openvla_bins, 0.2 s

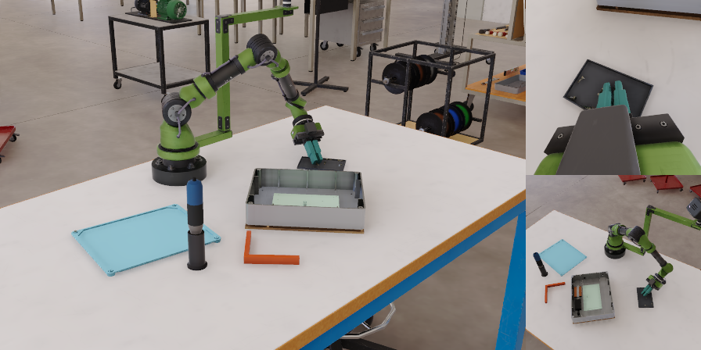R 174 -52 2131, 29 87 -40, -93 15 -34, 8. Camera 803, 0 -92 -39

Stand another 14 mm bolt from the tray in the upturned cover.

128 128 128 128 128 128 10
